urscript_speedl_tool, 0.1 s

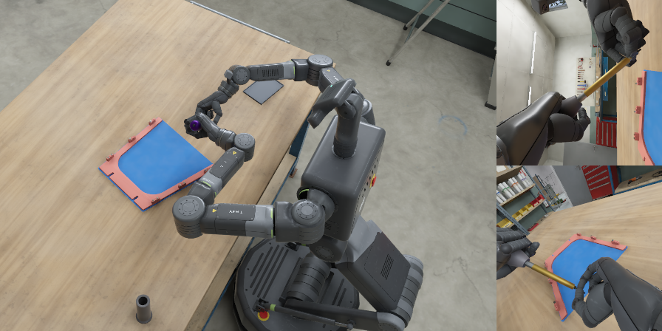R 39 1527 1265, 4 49 -87, -97 22 8, 0, tips 19 41 104, 19 54 106, 7 45 63, -10 43 56, -22 42 51. L -47 1434 1169, -91 41 -6, 27 46 -85, 0, tips 36 -63 103, 20 -35 71, 5 -34 71, -9 -30 67, -21 -29 65. Base. Camera 1631, 10 80 59, 99 -12 0

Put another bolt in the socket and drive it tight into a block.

speedl(in_tool([0.000, 0.000, 0.000, 0.00, 0.00, 0.00]), a=5) # right
rq_move(255) # right
set_thumb([0.000, 0.000, 0.000]) # right
set_index([0.000, 0.000, 0.000]) # right
set_middle([0.000, 0.000, 0.000]) # right
set_ring([0.000, 0.000, 0.000]) # right
set_little([0.000, 0.000, 0.000]) # right
speedl(in_tool([0.014, 0.000, 0.008, 0.00, 0.00, 0.00]), a=5) # left
rq_move(255) # left
set_thumb([0.000, 0.000, 0.000]) # left
set_index([0.000, 0.000, 0.000]) # left
set_middle([0.000, 0.000, 0.000]) # left
set_ring([0.000, 0.000, 0.000]) # left
set_little([0.000, 0.000, 0.000]) # left
set_base([0.000, 0.000, 0.00])
